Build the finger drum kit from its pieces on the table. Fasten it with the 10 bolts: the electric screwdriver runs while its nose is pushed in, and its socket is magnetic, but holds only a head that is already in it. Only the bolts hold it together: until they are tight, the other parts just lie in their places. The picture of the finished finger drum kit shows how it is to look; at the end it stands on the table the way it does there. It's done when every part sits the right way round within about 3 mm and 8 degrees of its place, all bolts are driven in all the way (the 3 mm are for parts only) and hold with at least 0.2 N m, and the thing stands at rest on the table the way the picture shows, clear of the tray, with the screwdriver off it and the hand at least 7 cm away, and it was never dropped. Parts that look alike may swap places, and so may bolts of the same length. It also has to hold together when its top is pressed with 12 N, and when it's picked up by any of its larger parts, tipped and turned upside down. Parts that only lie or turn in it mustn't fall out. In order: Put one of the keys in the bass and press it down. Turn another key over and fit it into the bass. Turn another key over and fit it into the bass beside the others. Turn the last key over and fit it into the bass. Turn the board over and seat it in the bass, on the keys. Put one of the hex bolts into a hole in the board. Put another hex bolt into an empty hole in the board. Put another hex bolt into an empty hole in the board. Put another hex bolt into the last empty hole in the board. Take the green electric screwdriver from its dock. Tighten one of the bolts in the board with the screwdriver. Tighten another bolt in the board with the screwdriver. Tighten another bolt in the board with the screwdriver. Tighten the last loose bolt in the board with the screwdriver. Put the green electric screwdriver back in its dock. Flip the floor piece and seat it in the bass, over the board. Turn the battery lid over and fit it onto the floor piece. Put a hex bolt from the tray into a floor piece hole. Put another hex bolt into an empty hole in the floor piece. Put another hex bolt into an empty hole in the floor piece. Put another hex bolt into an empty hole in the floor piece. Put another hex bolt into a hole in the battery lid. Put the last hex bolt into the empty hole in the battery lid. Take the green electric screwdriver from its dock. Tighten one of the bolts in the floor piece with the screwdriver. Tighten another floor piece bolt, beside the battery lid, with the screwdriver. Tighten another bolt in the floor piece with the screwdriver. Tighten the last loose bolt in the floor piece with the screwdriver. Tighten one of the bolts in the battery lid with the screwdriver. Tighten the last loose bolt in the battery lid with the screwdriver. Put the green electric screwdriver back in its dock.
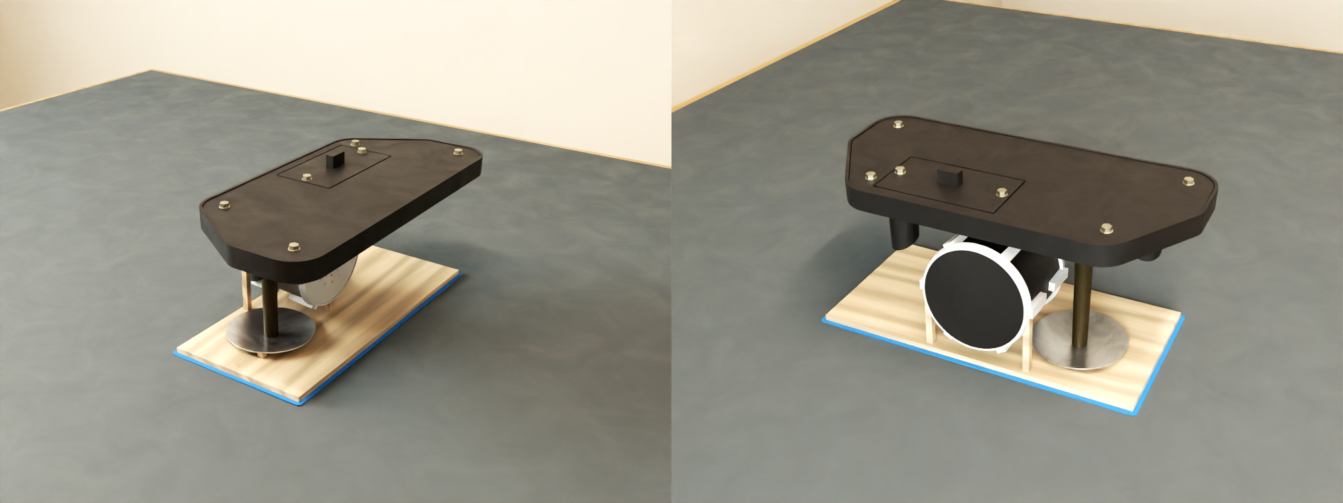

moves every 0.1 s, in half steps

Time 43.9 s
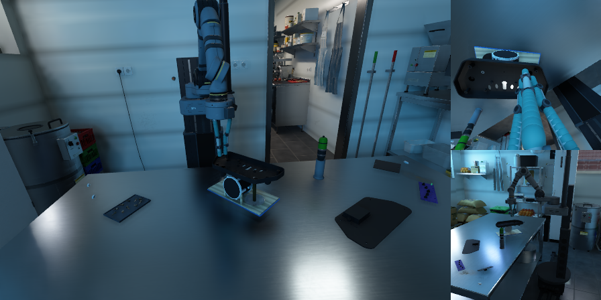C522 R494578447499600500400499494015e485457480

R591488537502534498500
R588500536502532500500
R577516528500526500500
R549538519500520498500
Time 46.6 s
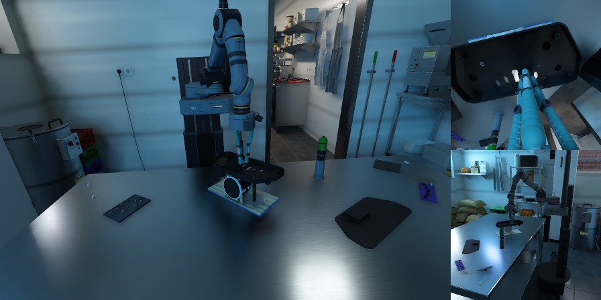C522 R513593454500600500403500523015e503466478

R500510500
R500510500
R500510500
R500508500
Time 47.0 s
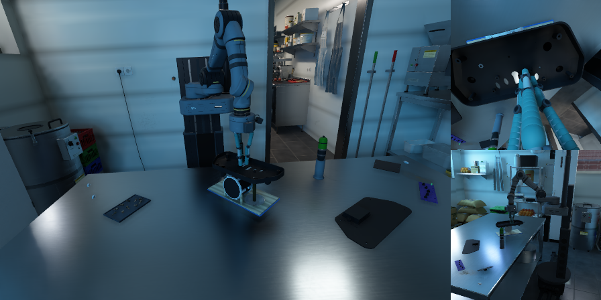C522 R513595454500600501403500524015e504467476

R500508500
R498508500
R498508500
R500508500
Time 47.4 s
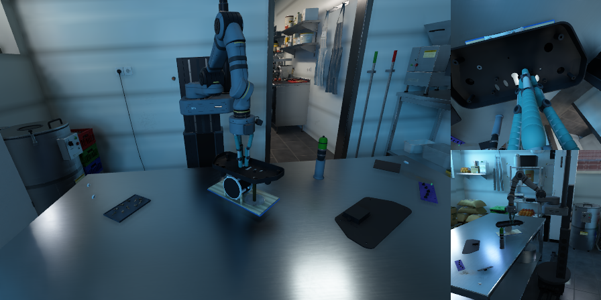C522 R512597454500600501403500524015e504468475

R500504500
R500500500
hold
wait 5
R500500500500500500514
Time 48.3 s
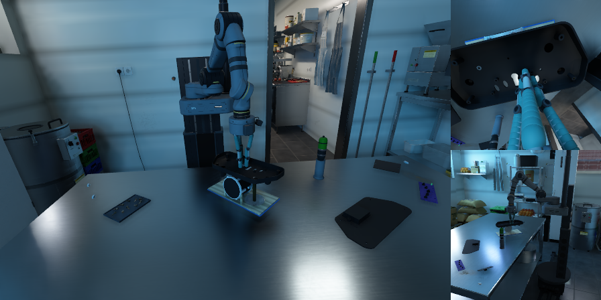C522 R512597454500600501403500524015e504469475

R500500500500500500505
R500498500
R502500500
hold
